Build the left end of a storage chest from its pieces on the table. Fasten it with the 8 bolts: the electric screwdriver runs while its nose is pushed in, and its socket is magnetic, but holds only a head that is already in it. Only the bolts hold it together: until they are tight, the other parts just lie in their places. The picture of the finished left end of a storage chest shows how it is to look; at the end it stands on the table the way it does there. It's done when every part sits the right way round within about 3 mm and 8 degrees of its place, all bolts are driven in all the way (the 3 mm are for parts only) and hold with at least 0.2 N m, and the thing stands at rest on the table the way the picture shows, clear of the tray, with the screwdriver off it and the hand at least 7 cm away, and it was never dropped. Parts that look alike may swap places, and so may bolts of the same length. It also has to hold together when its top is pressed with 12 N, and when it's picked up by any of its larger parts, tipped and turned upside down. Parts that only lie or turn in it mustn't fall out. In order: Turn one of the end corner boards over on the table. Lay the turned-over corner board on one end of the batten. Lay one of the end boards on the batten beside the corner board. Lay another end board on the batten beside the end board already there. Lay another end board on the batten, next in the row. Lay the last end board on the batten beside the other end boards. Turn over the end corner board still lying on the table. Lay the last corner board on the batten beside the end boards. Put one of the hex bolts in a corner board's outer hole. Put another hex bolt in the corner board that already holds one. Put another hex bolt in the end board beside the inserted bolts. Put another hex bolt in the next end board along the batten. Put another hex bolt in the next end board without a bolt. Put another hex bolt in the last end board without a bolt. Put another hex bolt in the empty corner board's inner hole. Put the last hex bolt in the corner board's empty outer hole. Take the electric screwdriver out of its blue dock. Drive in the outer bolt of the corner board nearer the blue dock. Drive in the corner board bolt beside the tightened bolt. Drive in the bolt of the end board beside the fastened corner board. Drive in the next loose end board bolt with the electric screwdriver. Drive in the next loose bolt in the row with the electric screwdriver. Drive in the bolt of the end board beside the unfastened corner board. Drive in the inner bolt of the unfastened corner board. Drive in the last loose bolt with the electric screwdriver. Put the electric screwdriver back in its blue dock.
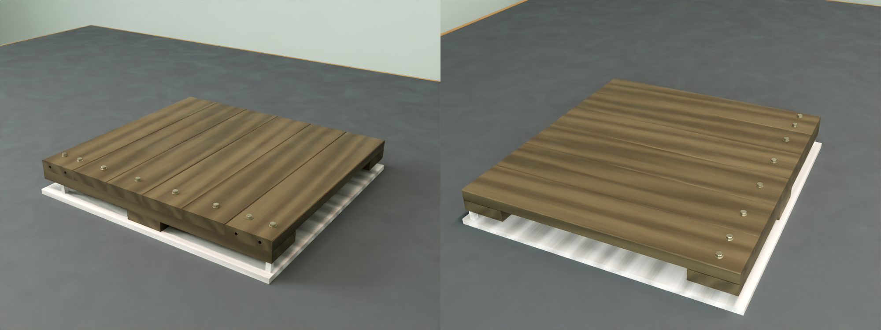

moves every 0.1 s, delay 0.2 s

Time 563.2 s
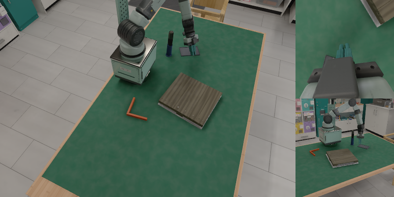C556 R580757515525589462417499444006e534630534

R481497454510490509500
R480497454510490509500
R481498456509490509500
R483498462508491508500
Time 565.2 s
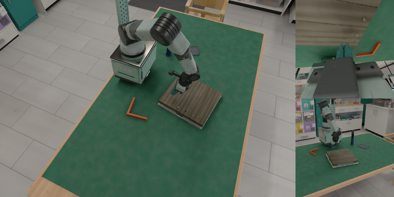C556 R535756428461591510477500403006e517631420

R497511496500498502500
hold
hold
hold
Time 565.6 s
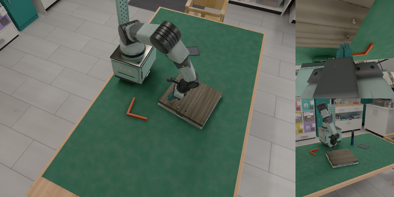C556 R533760426457590509479500402006e518636417

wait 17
R499501500
R497502501
R496503501
R496504501
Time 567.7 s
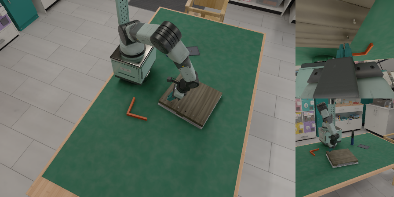C556 R532760426457590509479500402006e518636417

R496505500
R496505501
R497504501
R499503501
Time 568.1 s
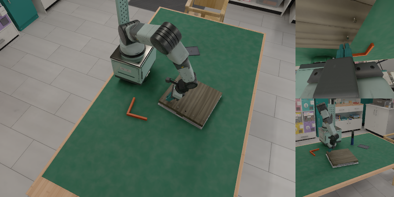C556 R531762426457590509479500402006e518637416

R500503500
R500503500
R500502500
hold
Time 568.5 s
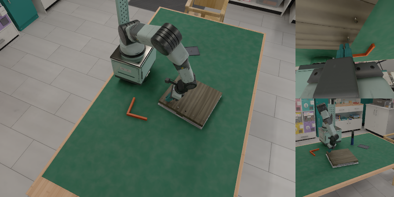C556 R530763427457590509479500402006e519637416

R499501500
R499502500
hold
R498502500
hold
R498503500
hold
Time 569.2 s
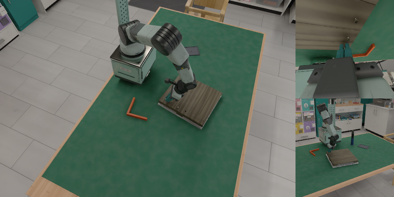C556 R530764427457590509479500402007e519637416

R500501500
R500501500
R500501500
R500501500
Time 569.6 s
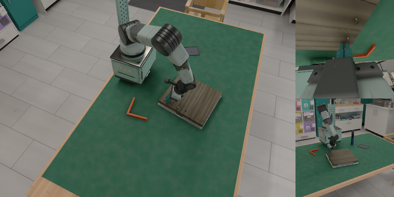C556 R530764427457590509479500402006e519638416

hold
hold
hold
hold
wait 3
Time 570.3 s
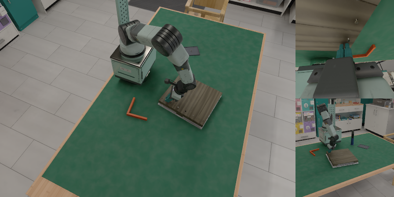C556 R530765427457590509479500402006e519638416

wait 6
R500500500500500500514
R500500500500500500507
hold
hold
hold
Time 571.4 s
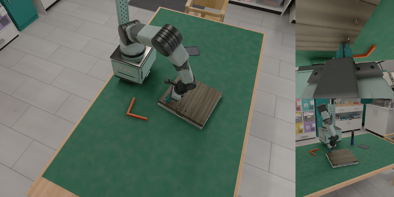C556 R530765427457590509479500402020e519638416

hold
hold
hold
hold
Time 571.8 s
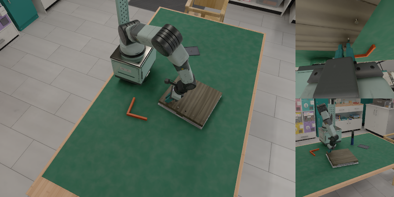C556 R530765427457590509479500402013e519638416

hold
hold
hold
hold
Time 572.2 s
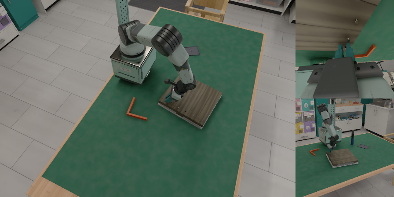C556 R530765427457590509479500402013e519638416

hold
hold
hold
hold
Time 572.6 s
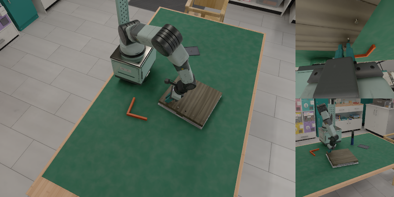C556 R530765427457590509479500402013e519638416

hold
hold
hold
hold
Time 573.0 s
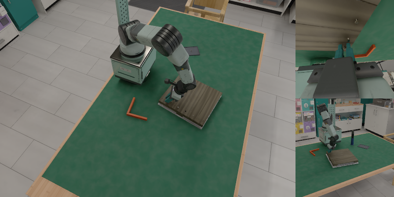C556 R530765427457590509479500402013e519638416

hold
hold
hold
hold
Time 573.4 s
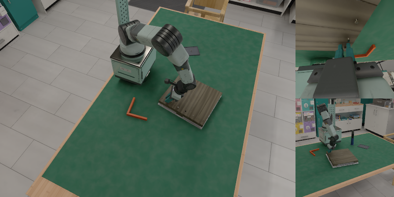C556 R530765427457590509479500402013e519638416

hold
hold
hold
hold
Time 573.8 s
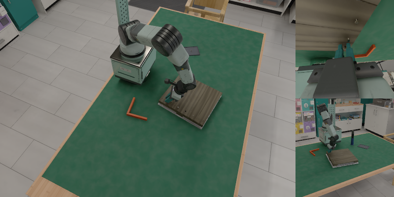C556 R530765427457590509479500402013e519638416

hold
hold
hold
hold
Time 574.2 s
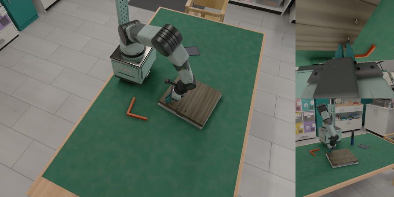C556 R530765427457590509479500402013e519638416

hold
hold
hold
hold
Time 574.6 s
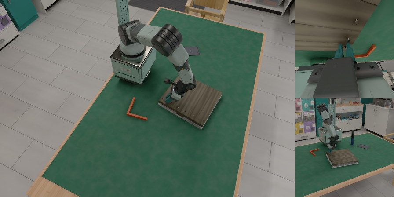C556 R530765427457590509479500402013e519638416

hold
hold
hold
hold
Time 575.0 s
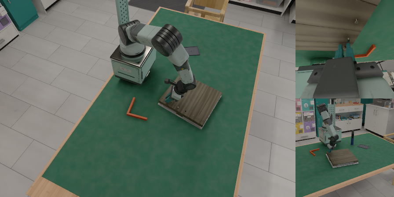C556 R530765427457590509479500402013e519638416

hold
hold
hold
hold
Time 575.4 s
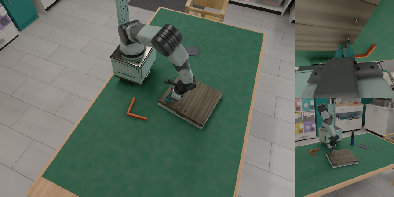C556 R530765427457590509479500402013e519638416

hold
hold
hold
hold
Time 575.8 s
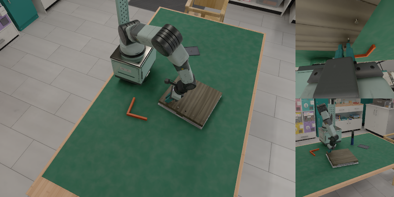C556 R530765427457590509479500402013e519638416

hold
hold
hold
hold
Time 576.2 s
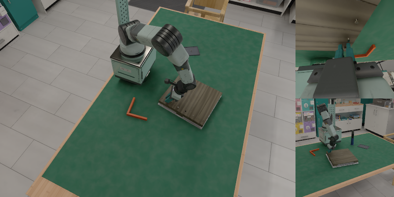C556 R530765427457590509479500402013e519638416

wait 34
R500498500
R500493500
R502488505500501499500
R508485517499504496500
R515486529498508494500
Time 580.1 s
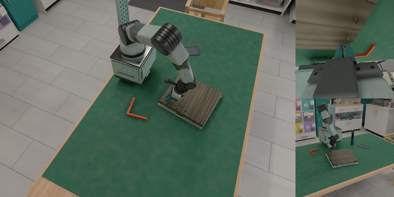C556 R530762427458590509479500402013e519636417

R521491538498511493500
R524496544498512492500e513489519
R525497547497513491500
R523498545496513491500
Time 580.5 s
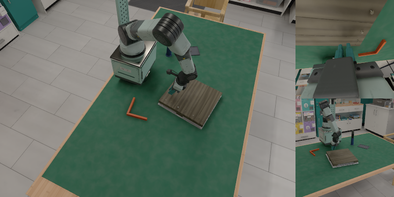C556 R538758443469594511465500406013e522629425

R523499544496512491500
R524500544496512491500
R524501543495513492500e526491547
R523502545495513492500
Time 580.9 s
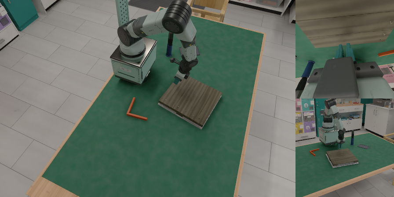C556 R550757464485598509446499416013e532624440

R522503545495512492500
R522503547494512492500
R521502545493513493500
R521503546493513493500
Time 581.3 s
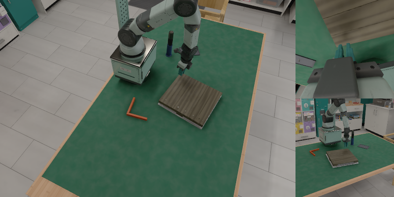C556 R558759481496600503433499425013e543621468

R521504546493512493500
R520504546493511493500
R520504547492512494500
R520505546491512494500
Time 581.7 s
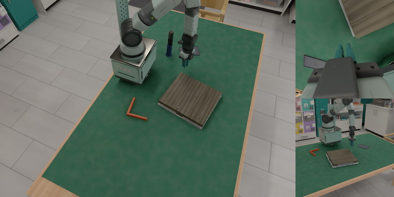C556 R568760502506599491420500441013e544622501

R519506546491512494500e488517557
R518506544491511494500
R518506545491511495500
R516506545491511496500
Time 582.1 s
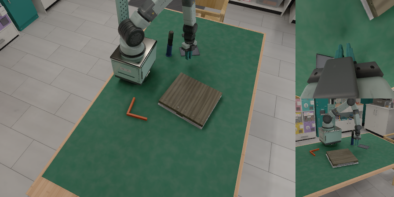C556 R575762519511597478411500454013e540629526

R515506544491511496500
R514507542490511496500
R512508540491510496500
R510507534492508497500
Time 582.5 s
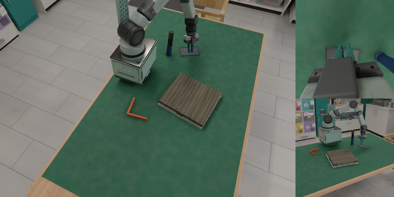C556 R582766540511592461404499472013e536641542

R507505524494505498500
R504503513497503499500
hold
hold
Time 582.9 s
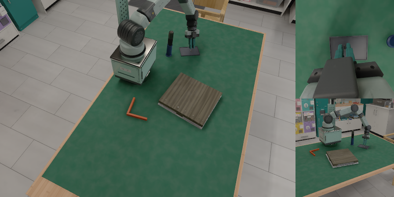C556 R585767549510588454402500479013e535652549

hold
R500500500
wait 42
R500501500499500500500
R500502500497500499500
R500503500493500499500
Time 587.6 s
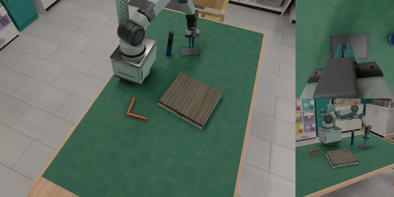C556 R585767549510588454402500479013e535653549

R500504501489500498500
R501505500486500497500
R501507499484500496500
R501507499484500496500
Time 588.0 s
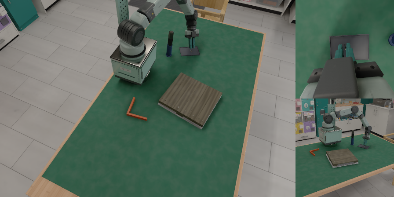C556 R585769549512582444402499479013e532661555

R500505501487500497500
R500504501490500498500
R500505500493500498500
R500506499
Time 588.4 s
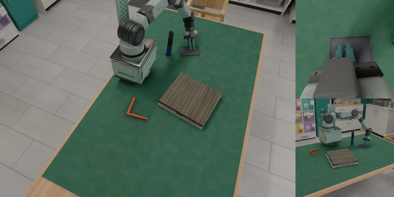C556 R585771549515567427402499479013e529674560

R500505499
R500504500
hold
hold
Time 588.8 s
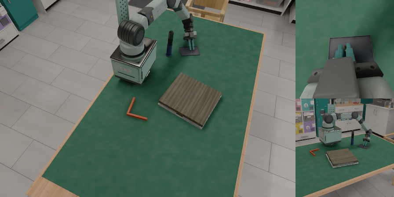C556 R585773549516564425402500479013e529678560

hold
R500501499500500500487
hold
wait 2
R500501500
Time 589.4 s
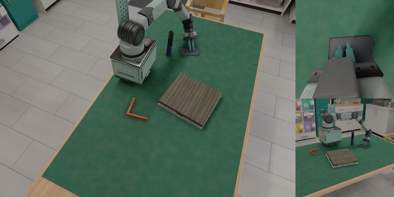C556 R585774549516564425402500479007e529678560

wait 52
R500495500
R500488499
R501476494502497501500e500468497
R501468485504494502500
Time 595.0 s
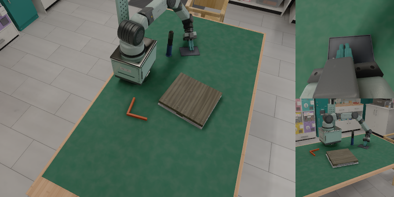C556 R585772549516564425402500479007e528676560

R503471472508490503500
R503481460511487504500
R502489454513485505500
R500492453513484506500
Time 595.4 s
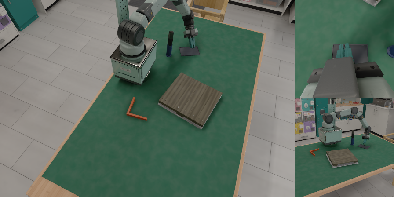C556 R586761540522571433405499468006e527653555

R496494453513482507500
R493494451513481508500
R489494451512480510500
R486495454511480510500
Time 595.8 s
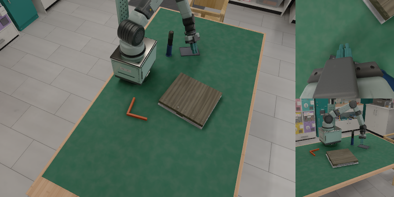C556 R585758520529584455417499445006e529635543

R483495455510480511500
R479496455510479511500
R477497456509478512500e518481444
R474497455508478512500e518482433
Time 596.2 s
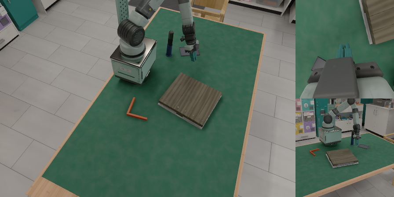C556 R578756498525595480440499420006e535625526

R475498459506479512500e514484429
R477499465504481511500e509491447
R476499464503482511500
R471499461503480512500
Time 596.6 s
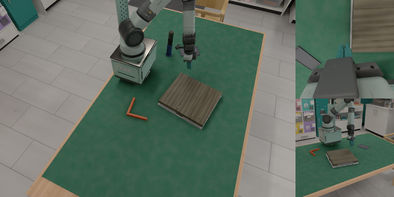C556 R569754482514599494464500407006e541618500

R466499456502477514500
R466499457501477515500
R466499456499477516500
R465501456498476515500
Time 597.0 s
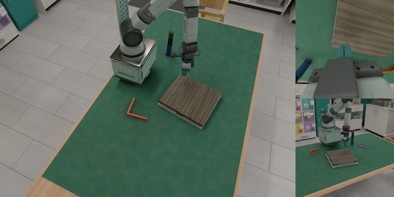C556 R556754466497600500494500400006e544620494

R463503457497475515500
R462504458495476515500e514517493
R462505459494476514500
R465507464494477512500
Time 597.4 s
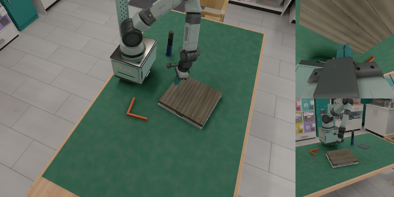C556 R538755445474596490533500406006e550627490

R471509472494481510500e515523502
R484512483496490506500
R494512493498496502500
R500507499
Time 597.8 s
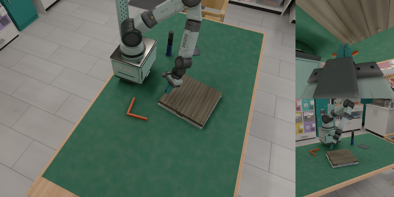C556 R527758434465591477556500417006e556635488

hold
hold
hold
hold
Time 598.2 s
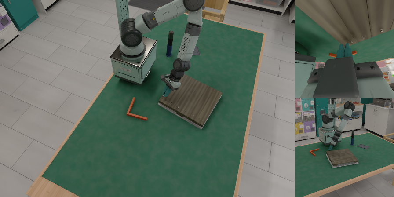C556 R526760433465590475557500418007e556636487

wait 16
R498501498
R497503497500499500500
R496504497
R497504498
R498504499
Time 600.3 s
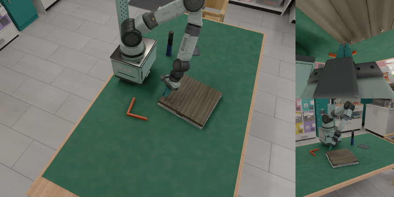C556 R525761432465590475558500418007e557637485

R498504499
R499503500
R499503500
hold
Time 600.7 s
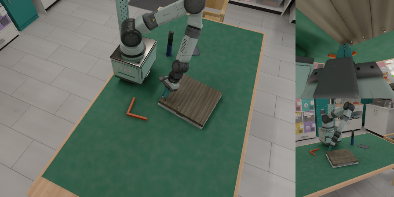C556 R525763432465590475557500418007e557638483

R499501499
R500501499
R499501500
R499501500
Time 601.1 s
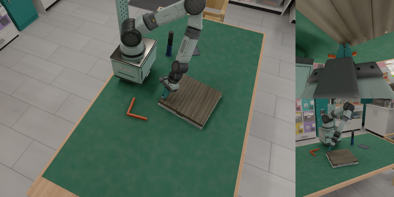C556 R524763431465590475558500418007e557638483

R499501500
hold
hold
hold
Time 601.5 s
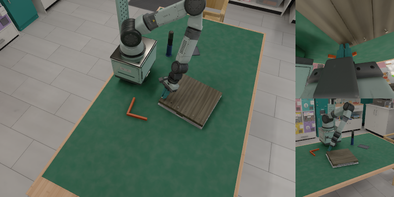C556 R524764431465590475558500418007e557638482

R500501500
R501501500
hold
R501501500
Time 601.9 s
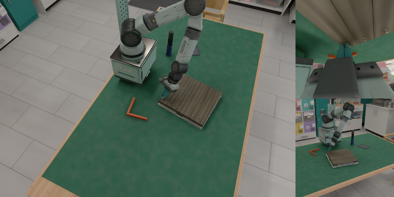C556 R524764431465590475558500418007e558639482

hold
R501501500
hold
hold
